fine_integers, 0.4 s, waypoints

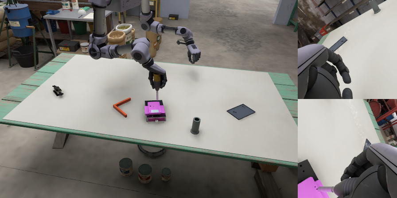R 369 -248 194, 15 -22 -96, 61 78 -8, 24, tips 14 25 124, 22 64 125, 5 64 125, -12 59 122, -31 59 109. L 418 270 121, 13 -11 -98, -75 63 -17, 0, tips 15 -35 108, 22 -58 109, 5 -43 74, -11 -40 66, -27 -38 59. Base. Camera 782 -1186 827, -36 73 -58, 89 45 1
36872,-24840,19419,9369,27631,-2397,2356,1431,2526,12436,2195,6360,12491,500,6403,12533,-1181,5876,12174,-3060,5915,10937,41788,26974,12132,-12905,27709,-2431,24,1522,-3532,10787,2184,-5771,10937,500,-4342,7399,-1128,-3976,6575,-2704,-3756,5910,0,0,0

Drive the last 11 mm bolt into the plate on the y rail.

35795,-26373,18392,9629,27619,-3509,945,1787,6320,10837,2099,4598,11775,500,4806,11752,-1189,5872,12176,-3100,5905,10939,41860,26916,12147,-12930,27701,-2449,117,1534,-3604,10780,2140,-5707,10924,500,-4350,7322,-1145,-3974,6585,-2731,-3749,5919,20,2,-3
